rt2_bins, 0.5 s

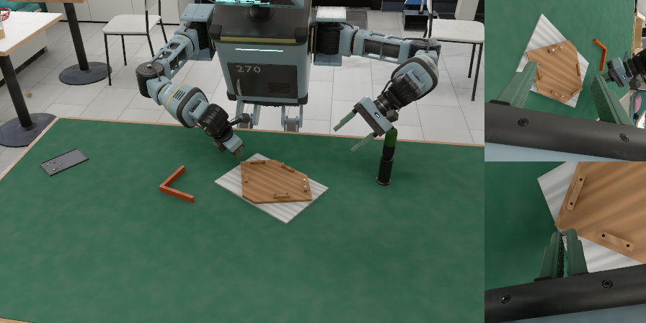R 487 -27 837, -42 25 -88, 68 72 -12, 6. L 574 317 984, 33 -72 -61, -26 -70 67, 69. Base. Camera 1770 258 1752, -79 -17 -59, -18 98 -4

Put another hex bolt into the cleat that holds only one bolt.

0 130 220 128 180 105 163 255 128 128 128 128 128 128 95 128 128 128
